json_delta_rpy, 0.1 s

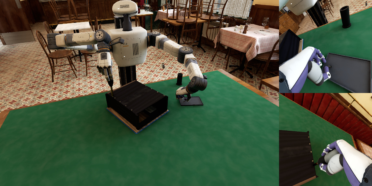R 528 -220 1014, 0 7 -100, 97 -25 -2, 24, tips 15 24 124, 23 61 125, 5 65 125, -11 44 56, -22 41 51. L 584 234 782, -7 14 -99, 90 45 0, 4, tips 17 -33 106, 18 -61 108, 7 -43 74, -9 -40 66, -21 -39 60. Base. Camera 1362 -284 1441, -81 22 -55, 29 96 -4

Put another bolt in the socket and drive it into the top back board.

{"right": {"grip": 0.10}, "left": {"grip": 0.05}}
